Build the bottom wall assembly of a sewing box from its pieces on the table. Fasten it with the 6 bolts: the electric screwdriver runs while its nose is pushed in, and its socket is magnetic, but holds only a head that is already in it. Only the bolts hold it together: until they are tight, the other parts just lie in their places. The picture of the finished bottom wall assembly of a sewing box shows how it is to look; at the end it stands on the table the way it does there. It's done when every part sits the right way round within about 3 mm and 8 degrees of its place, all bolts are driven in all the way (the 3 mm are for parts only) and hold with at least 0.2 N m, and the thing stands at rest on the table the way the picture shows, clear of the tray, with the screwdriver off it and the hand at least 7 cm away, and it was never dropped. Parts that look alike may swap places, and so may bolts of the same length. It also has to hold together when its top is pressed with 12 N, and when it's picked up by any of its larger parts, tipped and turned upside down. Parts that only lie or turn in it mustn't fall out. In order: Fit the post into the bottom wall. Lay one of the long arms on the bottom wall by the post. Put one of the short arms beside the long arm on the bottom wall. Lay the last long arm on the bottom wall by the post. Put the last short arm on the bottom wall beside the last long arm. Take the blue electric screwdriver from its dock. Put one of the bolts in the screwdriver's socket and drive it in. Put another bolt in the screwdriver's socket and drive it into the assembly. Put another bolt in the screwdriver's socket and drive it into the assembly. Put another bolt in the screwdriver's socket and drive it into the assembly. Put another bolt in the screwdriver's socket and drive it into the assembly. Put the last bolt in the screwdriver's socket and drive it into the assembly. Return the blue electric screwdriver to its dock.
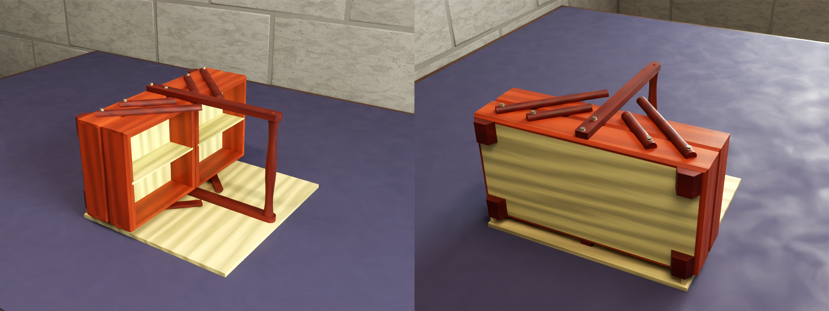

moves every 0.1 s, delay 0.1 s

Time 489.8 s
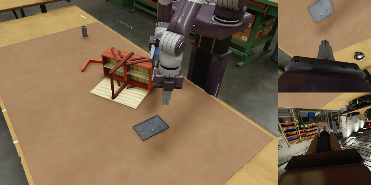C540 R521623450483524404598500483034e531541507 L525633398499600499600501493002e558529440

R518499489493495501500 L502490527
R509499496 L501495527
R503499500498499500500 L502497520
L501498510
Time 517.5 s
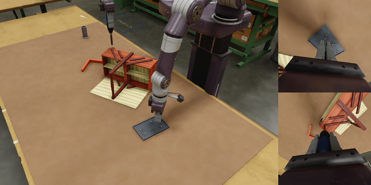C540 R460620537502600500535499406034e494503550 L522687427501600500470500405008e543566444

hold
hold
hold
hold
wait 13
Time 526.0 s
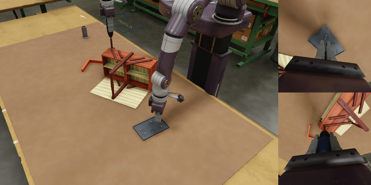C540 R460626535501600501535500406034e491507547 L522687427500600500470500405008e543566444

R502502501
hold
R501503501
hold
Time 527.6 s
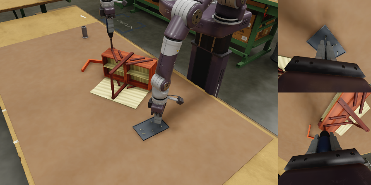C540 R460626535501600501535500406034e490507547 L522691426501600501468501405008e543569444

L501512500499501501500
L502509500
L502507500
L500504500
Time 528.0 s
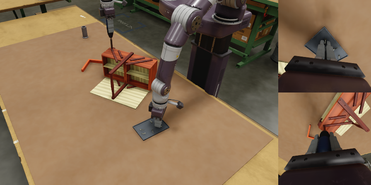C540 R460626535501600501535500406034e490508547 L523697426500600500466500406008e543574444

R501503501
L501499500500500500500
L501499500
hold
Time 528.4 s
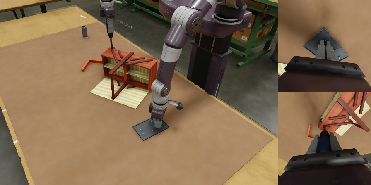C540 R460627535501600501535500406034e490508547 L523697426500600500466500406008e543576444

hold
L500499501500500500503
R502503501 L500499501500500500503
L501499500500500500497
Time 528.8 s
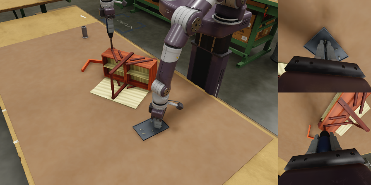C540 R460627535501600501535500406034e490508547 L523697426500600500467500406011e543576444

L503500500
L503501500
hold
L501499500
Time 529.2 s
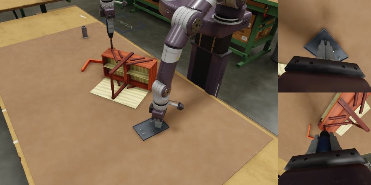C540 R460627535501600501535500406034e490508547 L524698426500600500466500406005e543576443

R501503502
hold
hold
L500499501500500500495
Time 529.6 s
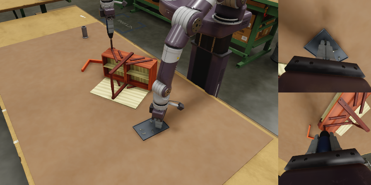C540 R460627535501600500535500406034e490508547 L524698426500600500466500406005e544576443

R502503501
hold
hold
hold
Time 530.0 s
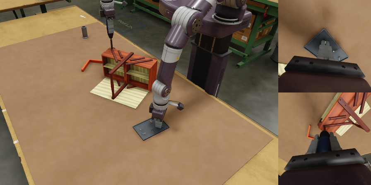C540 R460627535501600501535500406034e490508547 L524698426500600500466500406002e543576443

hold
R501503501
hold
hold
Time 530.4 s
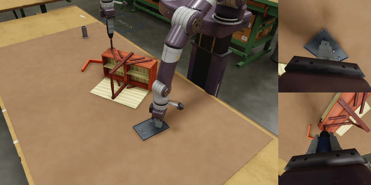C540 R460627535501600501535500406034e489508547 L524698426500600500466500406002e543576443

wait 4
R502497501
R502490501
R502485499499499501500
R503480495499498502500
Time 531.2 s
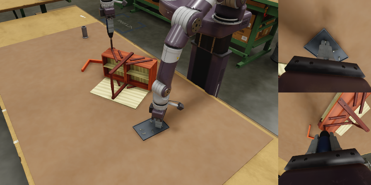C540 R460626535501600501535500406034e491507547 L523698426500600500466500406002e543576443

R508486479496492508500 L502499500
R513495463493486514500 L502499500
R516500456492485516500 L501492500
R515500456491486515500 L500484500
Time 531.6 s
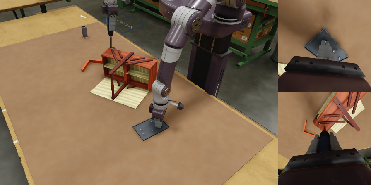C540 R463622525487599493548500412034e500502543 L524697426500600500466500406002e543574443

R514501457490486514500e520507486 L500474498500497500500
R516501452489485514500 L500463495500491500500
R521501446487484515500e519513480 L501457491501483500500
R524500446485484515500 L501457484501473500500
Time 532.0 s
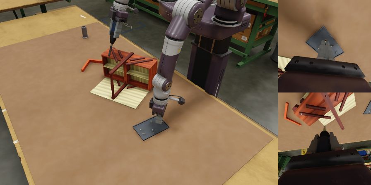C540 R468623508471593478563501422034e505505538 L523687425499600499472499404002e544565443

R527500449484485513500 L503461482501467499500
R528499452484485512500 L501461481500465499500
R530500456484485511500e511521476 L501462481500465500500e507472494
R534499459484485510500 L501462480500465500500
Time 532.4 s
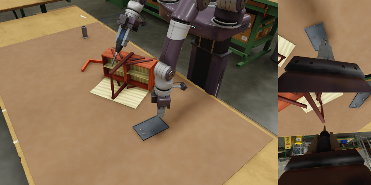C540 R480624484461576448580500440034e512513525 L524668416499600499522499403002e549548441

R539499462484485510500 L502461480501465500500
R543499464483485509500e516529475 L502460481501464500500
R545500466483485508500 L501461481500464500500e508478497
R545500467483485506500e519533478 L500462481500465499500
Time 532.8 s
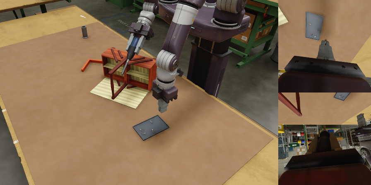C540 R496624467465556425591500458034e520525514 L524652408499600499568500427002e553538440

R546499467482485506500 L499462481500466500500e506481497
R548501469482485505500e523537482 L501464482500466500500
R548498470482486504500 L501464486500468500500e506483498
R544499474484488503500e522534488 L503472496501474500500
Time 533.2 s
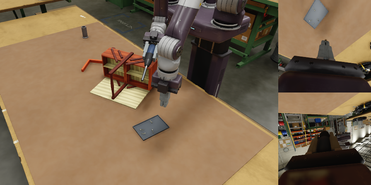C540 R513624455477535409597500475034e527535507 L524638400499600499593500463002e556531440

R536496478486490502500 L502477507500482500500e503482506
R525499486490493501500e511521496 L503488522500491499500
R514497493493496501500 L502491526e500483513
R505500499 L504497525
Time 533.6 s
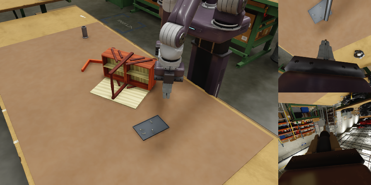C540 R529624444490515402599500489034e535548502 L525629404500600498600500491002e558523445

R502497500499499500500 L503496516
L503500508
L501499503
hold
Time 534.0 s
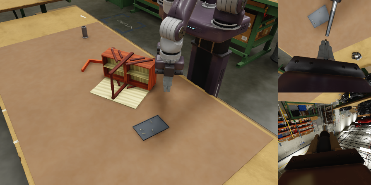C540 R530624444491513401600500491034e535548502 L526627409500600499600500491002e559521447

hold
hold
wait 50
L500500502
L501502502502500500500
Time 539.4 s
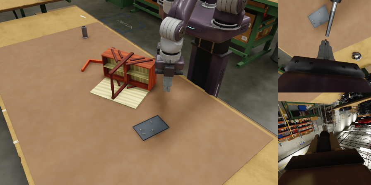C540 R530624444491513401600500491034e535548502 L526628409500600499600500491002e558521447

L501502503
L501500505
L501498508
L501497509
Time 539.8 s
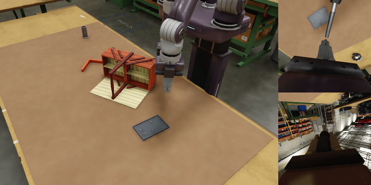C540 R530624444491513401600500491034e535548502 L526629410500600501600500491002e558521447

L501498509
L501498509501500499500
L501498509
L501499508
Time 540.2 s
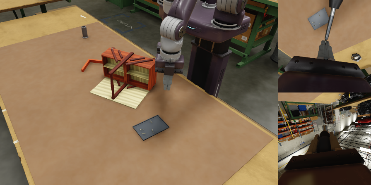C540 R530624444491513401600500491034e535548502 L526628412500600500600500491002e558520448

L501499507501500500500
hold
hold
hold
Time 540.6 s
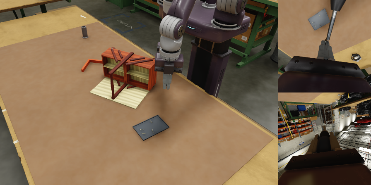C540 R530624445492514401600500492034e535548502 L526628413500600500600500491002e558519448

L502500503
L503500502
L503500501
hold
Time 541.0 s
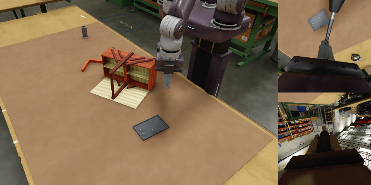C540 R530624444492514401600500491034e535547502 L526628413500600501600500491002e559519448

hold
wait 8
L501500501
L501500499
R499497501 L501500496
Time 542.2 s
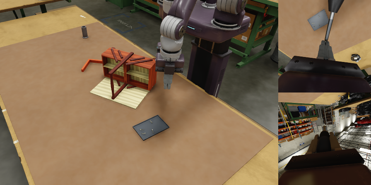C540 R530624444491515401600500491034e535547502 L527628413500600501600500491002e559520448

L499501494
L498501495
hold
hold
